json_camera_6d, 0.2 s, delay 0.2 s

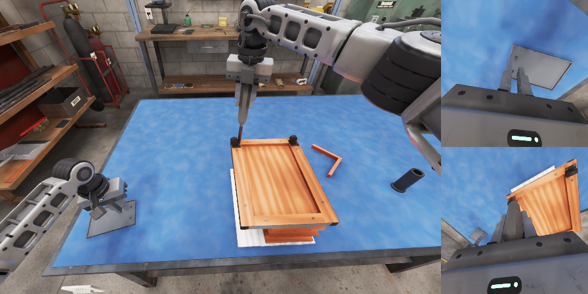R 71 -131 513, -3 70 71, 98 17 -13, 29. L -321 198 570, 13 67 73, -94 32 -12, 12. Base. Head 0 45. Camera 1365, 0 -71 -71
{"right": {"position": [0.071, -0.131, 0.513], "rotation": [0.210, -0.691, 0.691, 0.977, 0.167, -0.130], "gripper": 0.029}, "left": {"position": [-0.321, 0.198, 0.570], "rotation": [0.319, 0.673, -0.667, -0.938, 0.323, -0.123], "gripper": 0.012}, "base": [0.000, 0.000, 0.000], "head": [-0.001, 0.785]}

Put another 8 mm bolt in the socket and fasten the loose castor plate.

{"right": {"position": [0.069, -0.126, 0.512], "rotation": [0.210, -0.680, 0.703, 0.978, 0.156, -0.141], "gripper": 0.000}, "left": {"position": [-0.321, 0.198, 0.570], "rotation": [0.319, 0.673, -0.667, -0.938, 0.323, -0.123], "gripper": 0.012}, "base": [0.000, 0.000, 0.000], "head": [-0.003, 0.785]}
